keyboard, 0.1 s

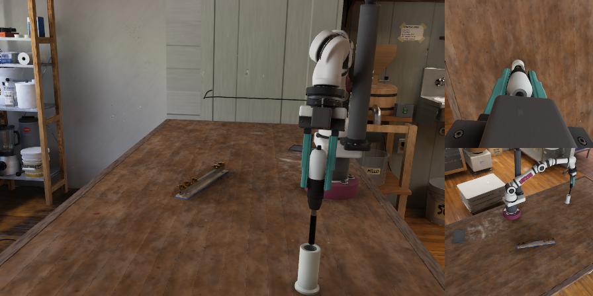R 178 246 710, -7 97 -24, -95 1 32, 30. Camera 470, 1 25 97, 100 -2 0

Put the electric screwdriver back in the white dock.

> f10 x9
